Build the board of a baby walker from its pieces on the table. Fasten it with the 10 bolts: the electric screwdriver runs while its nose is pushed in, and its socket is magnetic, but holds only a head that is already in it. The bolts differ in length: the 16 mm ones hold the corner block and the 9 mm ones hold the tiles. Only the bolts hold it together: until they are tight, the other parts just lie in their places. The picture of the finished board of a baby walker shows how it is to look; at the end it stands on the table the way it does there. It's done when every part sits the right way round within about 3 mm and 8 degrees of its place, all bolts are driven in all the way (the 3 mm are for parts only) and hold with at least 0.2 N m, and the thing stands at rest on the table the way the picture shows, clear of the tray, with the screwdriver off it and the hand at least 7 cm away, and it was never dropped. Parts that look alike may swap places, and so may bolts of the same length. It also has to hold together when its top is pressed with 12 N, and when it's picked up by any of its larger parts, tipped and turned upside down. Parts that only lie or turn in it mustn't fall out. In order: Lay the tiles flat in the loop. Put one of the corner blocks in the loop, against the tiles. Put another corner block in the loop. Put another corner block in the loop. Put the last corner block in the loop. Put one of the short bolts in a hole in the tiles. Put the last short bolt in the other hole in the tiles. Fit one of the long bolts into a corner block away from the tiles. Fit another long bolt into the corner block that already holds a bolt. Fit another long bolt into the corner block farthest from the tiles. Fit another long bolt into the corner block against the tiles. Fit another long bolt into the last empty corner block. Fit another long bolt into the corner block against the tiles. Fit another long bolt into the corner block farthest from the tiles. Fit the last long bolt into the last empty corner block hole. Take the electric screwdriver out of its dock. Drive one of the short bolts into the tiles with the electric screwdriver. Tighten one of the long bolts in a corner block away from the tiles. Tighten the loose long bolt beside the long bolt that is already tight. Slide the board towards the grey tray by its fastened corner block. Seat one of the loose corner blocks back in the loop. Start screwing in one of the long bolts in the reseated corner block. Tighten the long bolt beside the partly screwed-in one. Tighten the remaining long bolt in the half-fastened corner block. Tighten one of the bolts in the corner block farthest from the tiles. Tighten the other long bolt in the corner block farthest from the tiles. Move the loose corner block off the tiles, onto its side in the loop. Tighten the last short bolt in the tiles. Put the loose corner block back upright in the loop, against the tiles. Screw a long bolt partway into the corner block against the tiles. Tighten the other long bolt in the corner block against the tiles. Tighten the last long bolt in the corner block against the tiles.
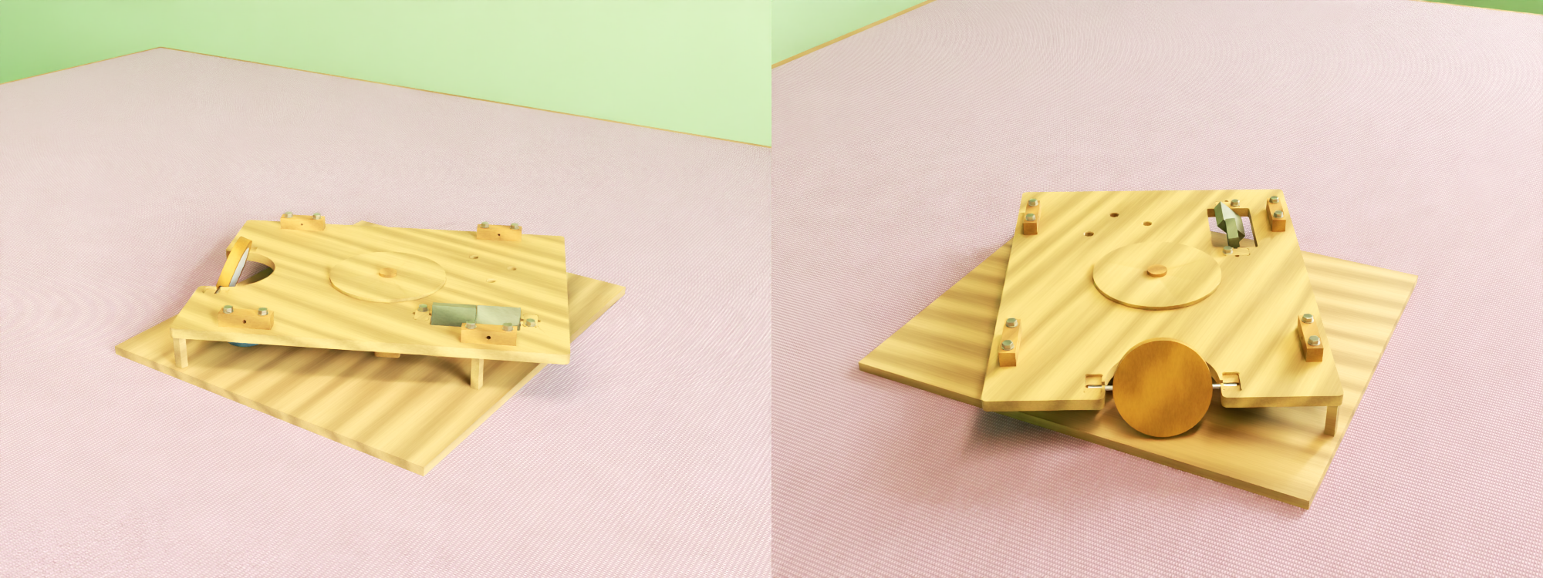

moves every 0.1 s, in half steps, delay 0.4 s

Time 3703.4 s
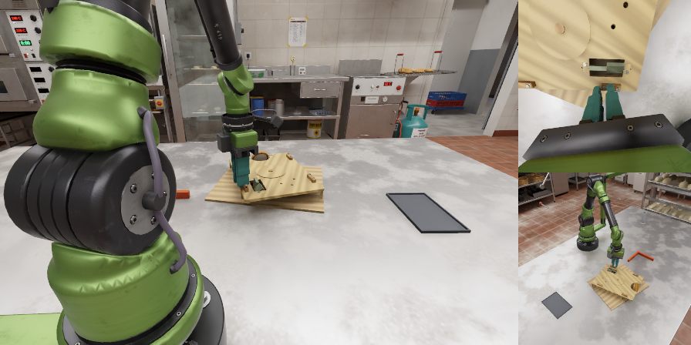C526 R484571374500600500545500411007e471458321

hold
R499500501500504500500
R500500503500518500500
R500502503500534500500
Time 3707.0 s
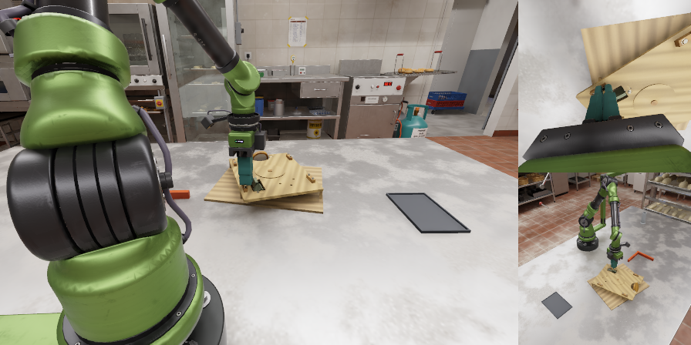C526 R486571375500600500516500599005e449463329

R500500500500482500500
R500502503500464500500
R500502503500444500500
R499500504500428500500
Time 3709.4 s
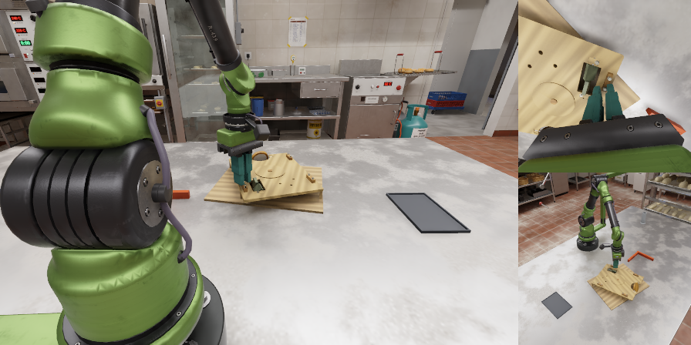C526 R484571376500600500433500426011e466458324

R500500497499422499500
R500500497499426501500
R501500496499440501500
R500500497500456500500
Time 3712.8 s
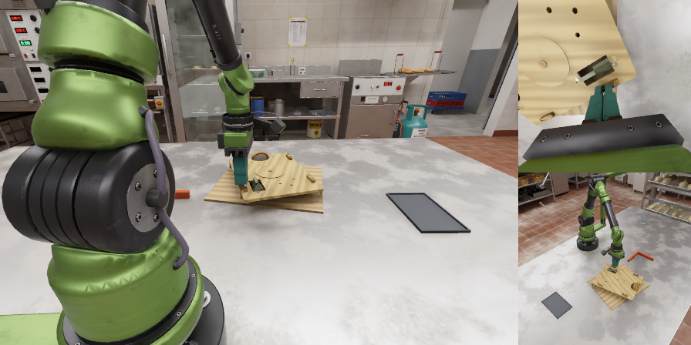C526 R484571375500600499483499401006e469458322

R503500503500578500500
R503500503500578500500
R503500503501578499500
R504500501501578499500
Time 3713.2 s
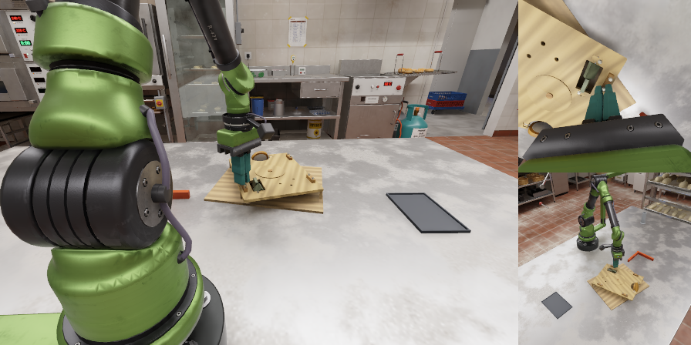C526 R484571376500600500438500422006e466458324

R506500503500578500500
R506500503500578500500
R506500500500578500500
R507498498501580499500
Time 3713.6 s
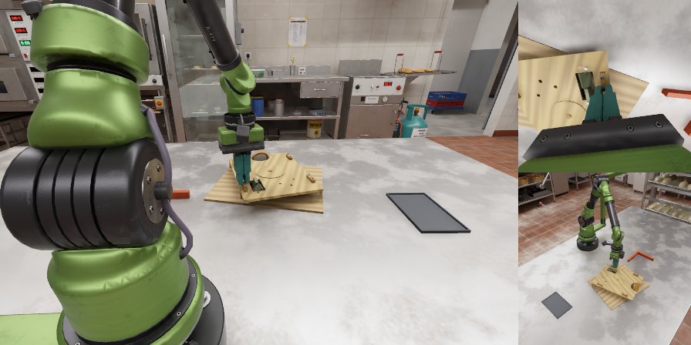C526 R484571376501600500403500475006e463459325

R506498497501580499500
R504500498500578500500
R503500497500578500500e476506508
R501500496499578499500
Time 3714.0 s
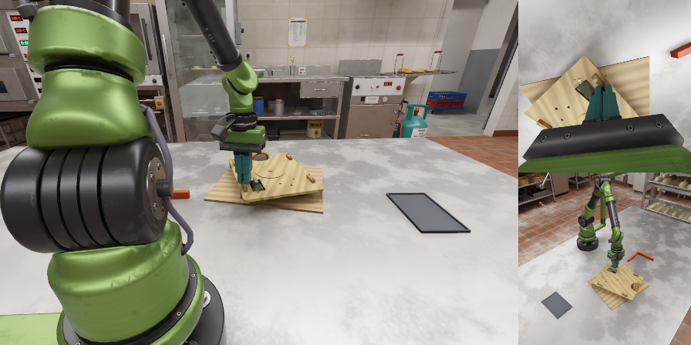C526 R485571376500600500405500533005e461460326

R501500496499578499500
R501500496500578500500
R501500496500578500500
R501500496500572500500
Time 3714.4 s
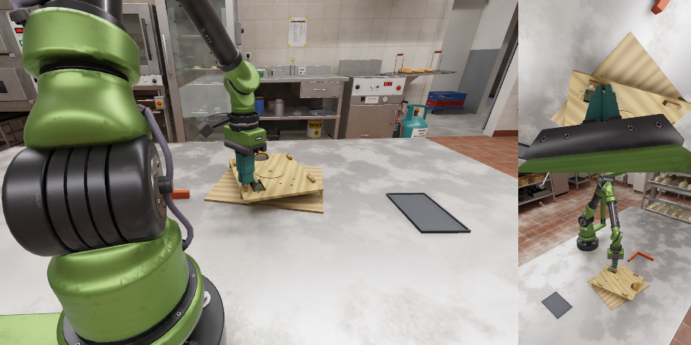C526 R486570376500600500439500579005e457460327

R500500497500558500500
R501500499501538499515
R500500500501518499506
hold
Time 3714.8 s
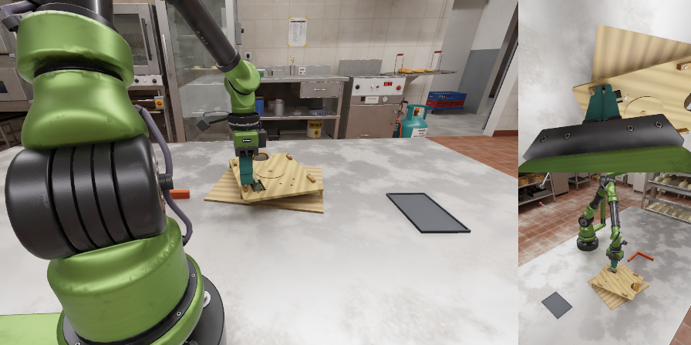C526 R487570375500600499492501600005e452462328

R501500501
hold
hold
R500500500499494501500
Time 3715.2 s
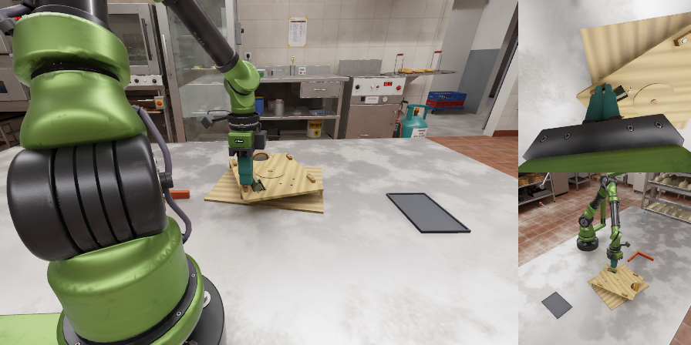C526 R487570375501600500516500599009e450462329

R500502500499480501500
R499502501500460500500
R497500503500440500500
R500500503500428500500
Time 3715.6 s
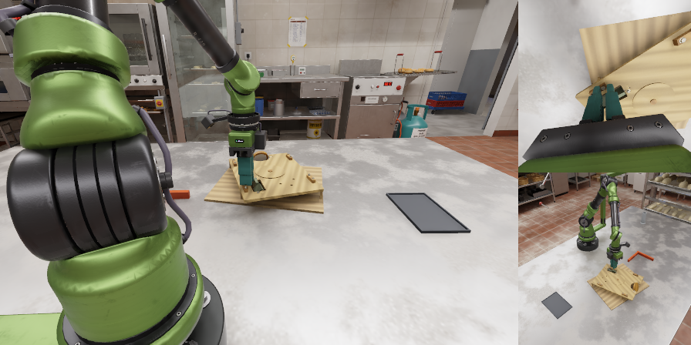C526 R487570375501600500515500599011e450462329

R499500504500422500500
R497500503500420500500
R499498504500422500500
R499500504500422500500
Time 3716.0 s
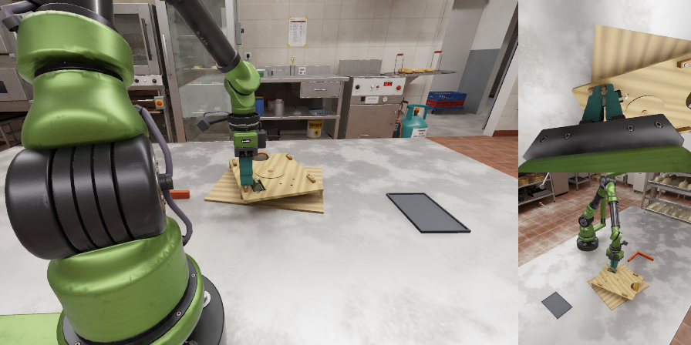C526 R486571375500600499482501598011e452462328

R497500503500422500500
R496500502500422500500
R494500500499422501500
R494500500499422501500
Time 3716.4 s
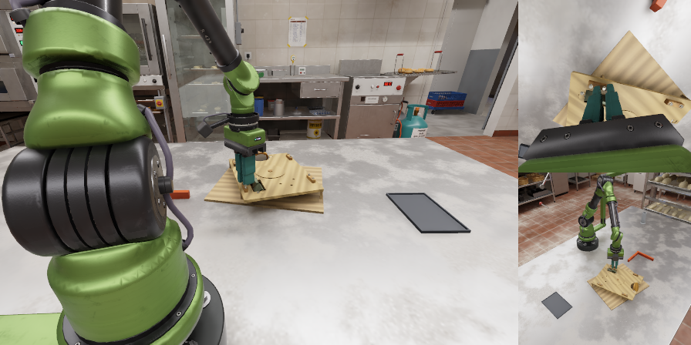C526 R486571376501600500436501577011e457460327

R496500502500422500500
R496500502500422500500
R497498500500422500500
R499498499500422500500
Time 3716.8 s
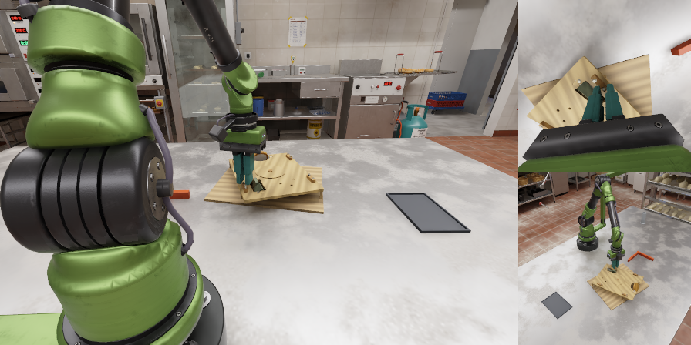C526 R485571376500600499403500522011e461460326

R497500497500422500500e507498495
R496500499500422500500
R496498499500422500500
R498498496500422500500
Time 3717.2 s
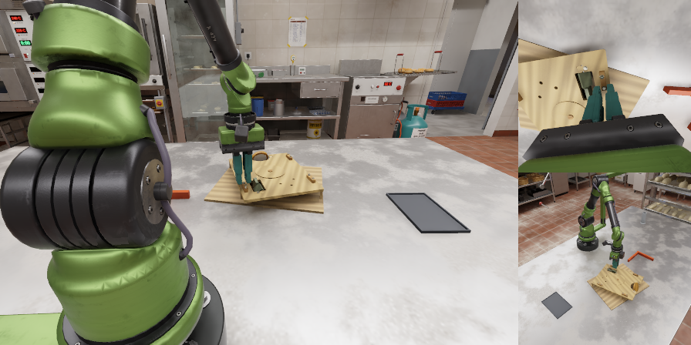C526 R485570376500600500406500465011e464459325

R498500496499422501500
R498500496499420501500
R498500496500420500500
R498500496500422500500
